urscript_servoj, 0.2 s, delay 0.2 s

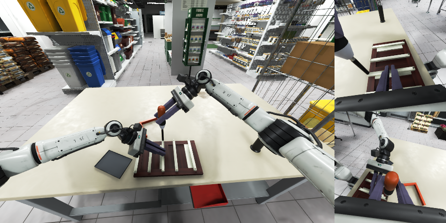R joints 70 21 -56 65 -74 82 -62, 549 8 194, -13 75 -65, 99 17 0, 35. L joints 66 37 -86 89 -69 46 -59, 472 -5 38, -3 -74 -67, -100 3 0, 8. Torso joints 317. Base. Head -4 38. Camera 156 -6 538, 79 -6 -61, -7 -100 0
servoj([1.2297, 0.3651, -0.9688, 1.1324, -1.2997, 1.4356, -1.0877]) # right
rq_move(184) # right
servoj([1.1488, 0.6402, -1.5069, 1.5471, -1.2000, 0.7973, -1.0295]) # left
rq_move(239) # left
set_torso([0.317])
set_base([0.000, 0.000, 0.0000])
set_head([-0.0712, 0.6623])

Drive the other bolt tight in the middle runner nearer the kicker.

servoj([1.2307, 0.3641, -0.9725, 1.1422, -1.3053, 1.4304, -1.0790]) # right
rq_move(204) # right
servoj([1.1490, 0.6381, -1.5087, 1.5453, -1.2016, 0.7973, -1.0283]) # left
rq_move(237) # left
set_base([0.000, 0.000, -0.0002])
